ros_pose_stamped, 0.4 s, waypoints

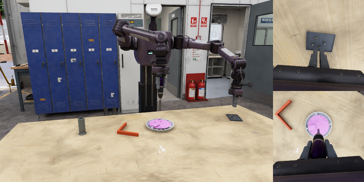R 542 -85 1024, 0 0 -100, -50 86 0, 34. L 521 462 854, 0 0 -100, 94 -34 0, 6. Base. Camera 1615 -442 1273, -95 18 -24, 19 98 -2
right_pose: {position: {x: 0.5418, y: -0.0847, z: 1.0242}, orientation: {x: -0.260, y: 0.966, z: -0.001, w: 0.000}}
right_gripper: {position: 0.0344}
left_pose: {position: {x: 0.5206, y: 0.4618, z: 0.8537}, orientation: {x: -0.819, y: -0.574, z: 0.001, w: 0.001}}
left_gripper: {position: 0.0059}
base: {forward: 0.0000, left: 0.0000, turn_left: 0.000}

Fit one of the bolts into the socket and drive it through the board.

right_pose: {position: {x: 0.5417, y: -0.0849, z: 1.0252}, orientation: {x: -0.260, y: 0.966, z: 0.000, w: 0.000}}
right_gripper: {position: 0.0000}
left_pose: {position: {x: 0.5171, y: 0.4614, z: 0.8514}, orientation: {x: -0.836, y: -0.548, z: 0.002, w: 0.001}}
left_gripper: {position: 0.0080}
